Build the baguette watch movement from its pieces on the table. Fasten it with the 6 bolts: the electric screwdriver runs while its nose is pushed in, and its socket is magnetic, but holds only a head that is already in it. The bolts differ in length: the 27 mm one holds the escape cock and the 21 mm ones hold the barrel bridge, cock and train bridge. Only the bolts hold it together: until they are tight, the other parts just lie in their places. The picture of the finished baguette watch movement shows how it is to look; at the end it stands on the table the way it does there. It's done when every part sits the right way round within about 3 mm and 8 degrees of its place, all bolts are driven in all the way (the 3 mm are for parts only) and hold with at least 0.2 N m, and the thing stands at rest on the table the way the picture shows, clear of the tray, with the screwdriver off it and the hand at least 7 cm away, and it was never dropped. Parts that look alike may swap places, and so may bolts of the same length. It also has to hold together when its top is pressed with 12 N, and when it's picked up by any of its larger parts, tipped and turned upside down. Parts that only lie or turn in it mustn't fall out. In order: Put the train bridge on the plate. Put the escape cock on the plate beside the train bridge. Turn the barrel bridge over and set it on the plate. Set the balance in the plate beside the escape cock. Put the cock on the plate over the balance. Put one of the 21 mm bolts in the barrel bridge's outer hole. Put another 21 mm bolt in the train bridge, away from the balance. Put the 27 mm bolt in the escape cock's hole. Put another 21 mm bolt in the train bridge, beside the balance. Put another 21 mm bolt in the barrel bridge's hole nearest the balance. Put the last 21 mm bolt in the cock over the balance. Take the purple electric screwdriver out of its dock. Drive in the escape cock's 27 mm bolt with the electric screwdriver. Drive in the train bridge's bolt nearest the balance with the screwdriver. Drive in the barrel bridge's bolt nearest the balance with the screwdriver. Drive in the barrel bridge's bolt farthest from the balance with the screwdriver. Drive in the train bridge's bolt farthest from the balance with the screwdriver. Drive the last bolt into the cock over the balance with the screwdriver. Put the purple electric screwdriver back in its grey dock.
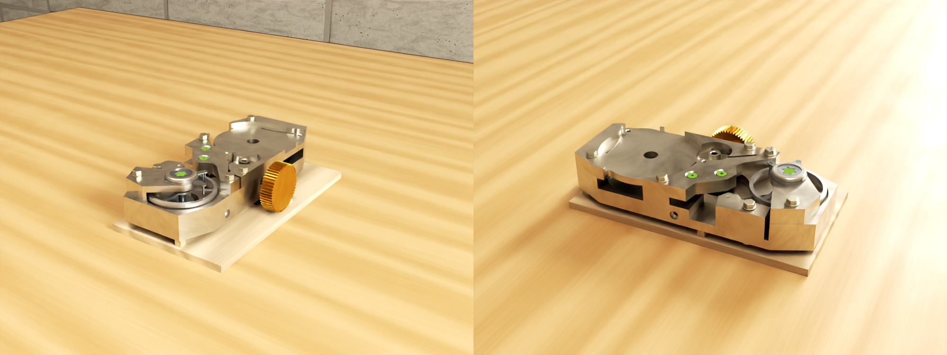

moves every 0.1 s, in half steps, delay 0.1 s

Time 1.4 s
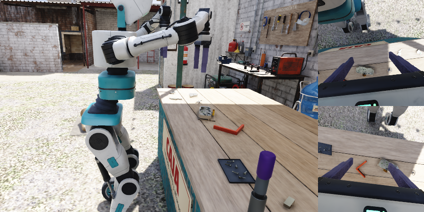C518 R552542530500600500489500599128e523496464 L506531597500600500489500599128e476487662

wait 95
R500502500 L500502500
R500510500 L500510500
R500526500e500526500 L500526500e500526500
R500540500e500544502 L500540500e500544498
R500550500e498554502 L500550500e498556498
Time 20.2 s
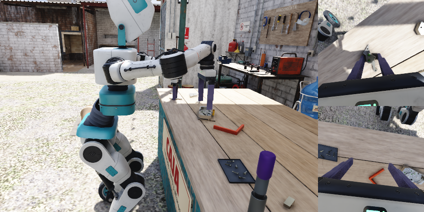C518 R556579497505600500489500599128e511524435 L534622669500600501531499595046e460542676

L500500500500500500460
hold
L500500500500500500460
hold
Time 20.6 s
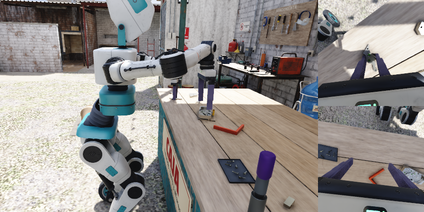C518 R556579497505600501489500599128e511524435 L534622669501600500531499595033e460542676

hold
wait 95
L500488500
L500468498
L505446488500502500500e504480500
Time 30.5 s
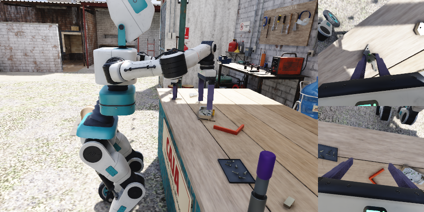C518 R556579497505600500489500599128e511525435 L534620669501600501531499595033e459542676

L513430471
L525436447500508500500
L534452426500514502500
L542464414500520502500e557484477
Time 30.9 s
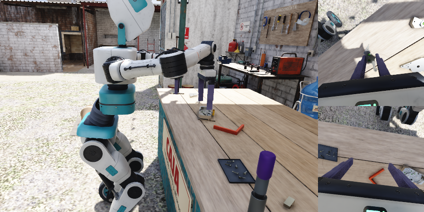C518 R556579497505600500489500599128e511524435 L538607660501600501536499593033e462538675

Re498508502 L544472410498524500500
L543476408498526498500e561486469
L541480406500526500500
L541482406500526500500
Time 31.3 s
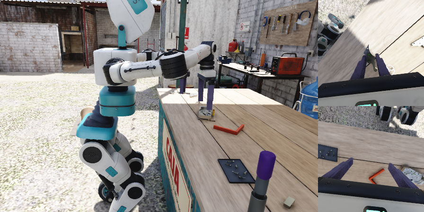C518 R556579497505600500489500599128e511525435 L547601640501600500552499585033e475536670

L539488406498526500500
L541490406498526498500
L541494404500526498500e559490445
L541496404500526498500
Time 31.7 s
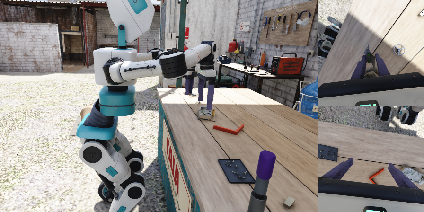C518 R556579497505600500489500599128e511525435 L556599619500600500568500573033e489534660

L541496406500526498500
L541500406500526498500
L541504406500526500500
L541510406498524500500e546502418
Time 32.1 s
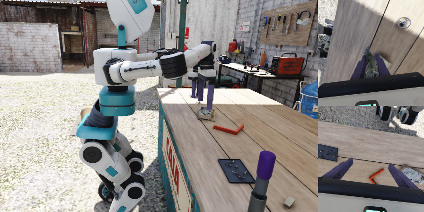C518 R556579497505600500489500599128e511525436 L565599598501600500581500558033e502533645

L541516408498520498500
L538528420500514496500
L531544438
L520548463500502498500
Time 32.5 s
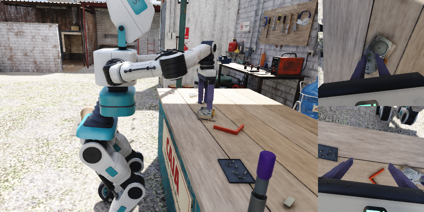C518 R556579497505600500489500599128e511525436 L574604579501600499588500547033e512535626

L509542486
L502526498
L500510502
hold
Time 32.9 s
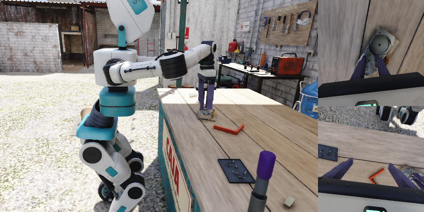C518 R556579497505600500489500599128e511525436 L575612576501600499589499546033e513540620

hold
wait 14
L500502500
L500506500
L500508500
